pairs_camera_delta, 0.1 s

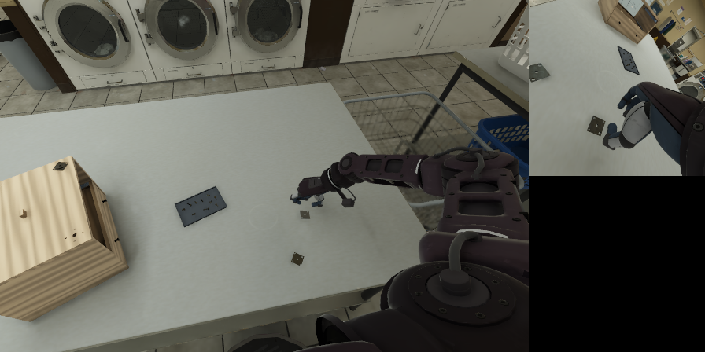R 127 88 763, 0 63 78, -99 -12 9, 18, tips 14 18 90, 14 61 92, 5 36 62, -8 34 55, -18 33 50. Base. Head -26 51. Camera 711, 0 -62 -78

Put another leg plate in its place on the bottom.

position x=+4 y=-2 z=+5 rotation rx=+0.4 ry=+0.2 rz=+0.0 grip=+1 thumb thumb_x=+0 thumb_y=+1 thumb_z=+0 index index_x=+0 index_y=+0 index_z=+0 middle middle_x=+0 middle_y=+0 middle_z=+0 ring ring_x=+0 ring_y=+0 ring_z=+0 little little_x=+0 little_y=+0 little_z=+0 | base forward=+0 left=+0 turn_left=+0.0 | head pan=+0.1 tilt=+0.0
